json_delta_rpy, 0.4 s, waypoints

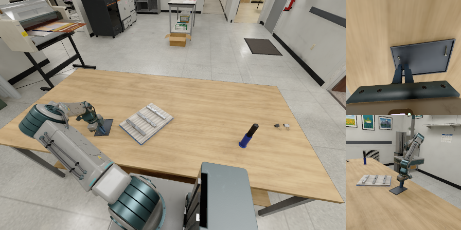R 503 -403 17, -15 -3 -99, 21 -98 0, 6. Base. Head -80 47. Camera -62 71 784, 12 -67 -73, -98 -17 0

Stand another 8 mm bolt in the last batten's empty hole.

{"arm": {"position": {"x": -1.4, "y": 0.8, "z": 21.8}, "rotation": {"roll": -0.8, "pitch": -1.2, "yaw": -0.5}, "grip": 0.00}, "base": {"forward": -0.1, "left": -0.1, "turn_left": 0.0}}
